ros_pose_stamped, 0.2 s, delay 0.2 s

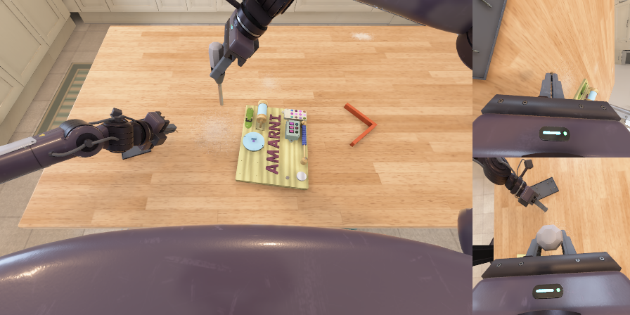R 567 51 272, 0 58 -81, 100 0 0, 34. L 534 215 59, 62 -35 -71, 42 -61 67, 2. Base. Head 0 62. Camera 121 2 637, 47 0 -89, 0 -100 0
right_pose: {position: {x: 0.5665, y: 0.0514, z: 0.2717}, orientation: {x: -0.673, y: -0.673, z: -0.215, w: 0.216}}
right_gripper: {position: 0.0343}
left_pose: {position: {x: 0.5344, y: 0.2154, z: 0.0590}, orientation: {x: 0.864, y: 0.327, z: 0.244, w: 0.295}}
left_gripper: {position: 0.0018}
base: {forward: 0.0000, left: 0.0000, turn_left: 0.000}
head: {pan: -0.001, tilt: 1.082}

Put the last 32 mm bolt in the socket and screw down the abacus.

right_pose: {position: {x: 0.5666, y: 0.0513, z: 0.2725}, orientation: {x: -0.673, y: -0.673, z: -0.216, w: 0.217}}
right_gripper: {position: 0.0000}
left_pose: {position: {x: 0.5403, y: 0.1525, z: 0.0658}, orientation: {x: 0.847, y: 0.104, z: 0.419, w: 0.309}}
left_gripper: {position: 0.0000}
base: {forward: 0.0000, left: 0.0001, turn_left: 0.000}
head: {pan: 0.000, tilt: 1.080}
